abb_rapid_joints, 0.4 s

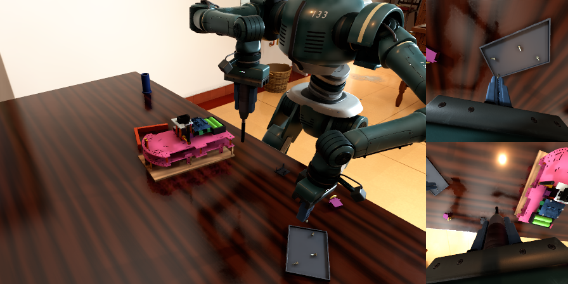R joints 95 0 -86 79 -86 94 60, 433 82 244, 0 0 -100, 34 -94 0, 31. L joints 53 62 -64 90 -99 75 117, 474 351 62, 6 -17 -98, 100 7 5, 2. Torso joints 388. Base. Camera 1024 696 634, -53 -68 -51, -79 62 0
T_ROB_R: MoveAbsJ [94.6,0.0,-86.5,79.5,-86.4,94.0,59.6], vmax, fine, tool0;
T_ROB_R: g_MoveTo 31.4;
T_ROB_L: MoveAbsJ [52.6,61.9,-63.7,89.7,-99.0,74.9,117.3], vmax, fine, tool0;
T_ROB_L: g_MoveTo 1.6;
Set_torso [387.8];
Set_base [0.0,0.0,0.0];

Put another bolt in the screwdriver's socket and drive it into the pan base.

T_ROB_R: MoveAbsJ [94.6,0.0,-86.4,79.5,-86.4,94.1,59.7], vmax, fine, tool0;
T_ROB_R: g_MoveTo 0.2;
T_ROB_L: MoveAbsJ [46.6,65.3,-60.8,96.1,-91.3,63.2,84.4], vmax, fine, tool0;
T_ROB_L: g_MoveTo 0.3;
